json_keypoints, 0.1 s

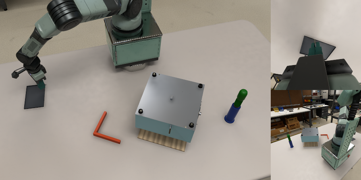R 105 -513 52, 0 -1 -100, 90 43 0, 5. Camera 1046 -285 1085, -60 17 -78, 27 96 0
{"arm": {"points": [104.2, -512.2, 171.6, 93.6, -518.2, 51.6, 115.9, -507.5, 51.6]}}

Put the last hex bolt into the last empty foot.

{"arm": {"points": [128.0, -472.0, 198.2, 120.0, -478.1, 78.2, 135.9, -466.0, 78.2]}}
